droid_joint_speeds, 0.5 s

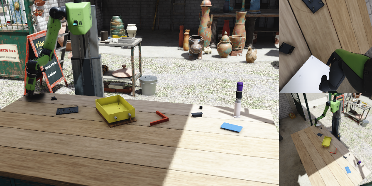R joints 16 16 79 -91 -16, 450 -337 840, -54 -34 -77, 82 1 -57, 22, tips 17 21 106, 17 73 107, 6 43 74, -10 40 66. Torso joints 821. Base. Camera 2460 429 1590, -93 2 -37, 3 100 -3

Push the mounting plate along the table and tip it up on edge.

[-0.24, 0.11, 0.60, -0.25, 0.05, 0.79, 0.000, 0.000, 0.000, 0.000, 0.000, 0.000, 0.000, 0.000, 0.000, 0.000, 0.000, 0.000, 0.000, 0.000, 0.000, 0.000]
